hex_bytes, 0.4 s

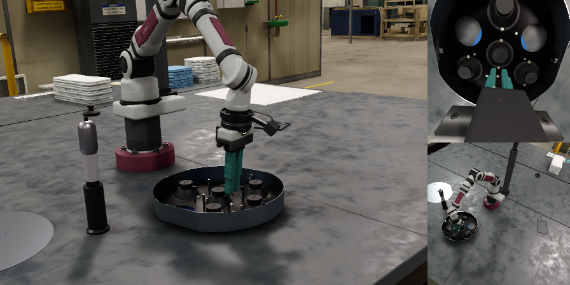R 22 381 1000, -9 99 6, 60 0 80, 12. Camera 435, -1 27 96, 100 5 0

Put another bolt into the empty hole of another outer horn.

8308566D27FC7E77A3D93
